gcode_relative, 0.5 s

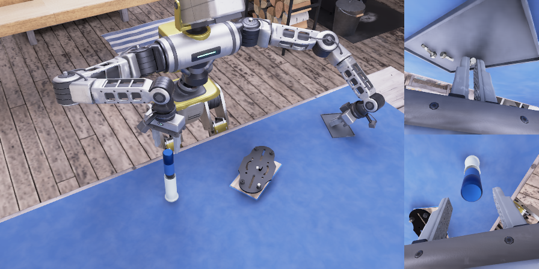R 361 -277 1013, 0 0 -100, -82 -57 0, 58. L 346 484 779, -56 -21 -80, 36 -93 0, 8. Base. Camera 1171 -601 1854, -65 36 -68, 48 88 0

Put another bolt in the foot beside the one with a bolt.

T2 G91 G1 X2.9 Y-18.2 Z33.0 A0.6 B-2.3 C-3.9 S0.1
